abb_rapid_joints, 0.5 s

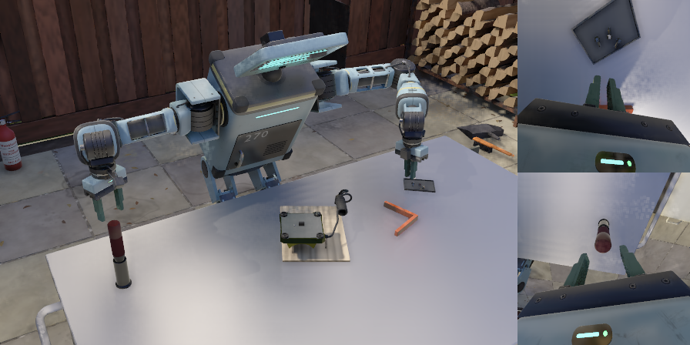R joints 111 89 -57 81 86 -114 -33, 381 -652 265, 0 1 -100, 42 -91 -1, 56. L joints 137 85 -118 122 -99 76 139, 407 428 81, 9 2 -100, 98 19 10, 13. Torso joints 370. Base. Camera 1717 -903 1170, -75 40 -52, 48 88 0
T_ROB_R: MoveAbsJ [110.5,88.6,-56.6,81.3,86.3,-113.7,-32.9], vmax, fine, tool0;
T_ROB_R: g_MoveTo 56.1;
T_ROB_L: MoveAbsJ [137.1,85.0,-118.1,121.9,-99.0,76.5,138.5], vmax, fine, tool0;
T_ROB_L: g_MoveTo 13.2;
Set_torso [369.7];
Set_base [0.0,0.0,0.0];

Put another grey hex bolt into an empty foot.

T_ROB_L: MoveAbsJ [131.8,83.2,-119.3,111.5,-99.7,78.7,142.2], vmax, fine, tool0;
T_ROB_L: g_MoveTo 11.0;
Set_base [0.1,0.0,0.0];
